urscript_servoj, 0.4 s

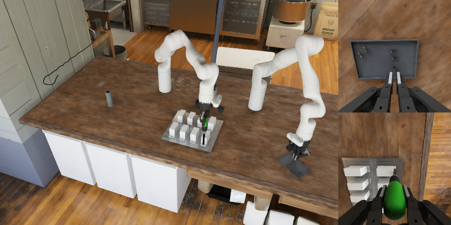R joints 36 53 -16 44 12 84 41, 541 101 196, 0 0 -100, 100 -2 -1, 34. L joints -39 45 -11 94 12 43 64, 485 598 45, 0 0 -100, -66 -75 0, 7. Camera 1689 368 1190, -72 -30 -62, -36 93 -3
servoj([0.6317, 0.9324, -0.2796, 0.7706, 0.2164, 1.4590, 0.7221]) # right
rq_move(153) # right
servoj([-0.6849, 0.7849, -0.1963, 1.6362, 0.2080, 0.7420, 1.1083]) # left
rq_move(234) # left

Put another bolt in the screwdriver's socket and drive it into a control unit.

servoj([0.6299, 0.9339, -0.2794, 0.7905, 0.2176, 1.4366, 0.7195]) # right
rq_move(182) # right
rq_move(230) # left
